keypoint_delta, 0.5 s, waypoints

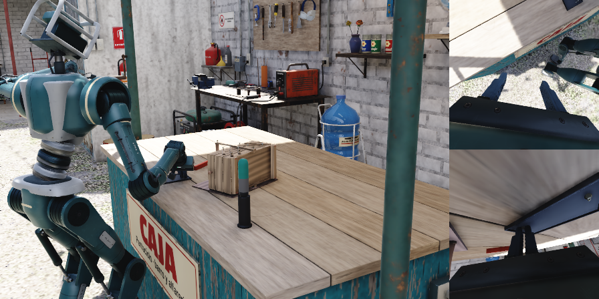R -197 581 1916, 5 73 68, -100 -1 8, 6. L -658 326 2193, 33 94 -9, -26 0 -96, 69. Base. Camera 599, -1 24 97, 100 3 0

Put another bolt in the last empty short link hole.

R501497505488502500499502497 L500501500 B500500500
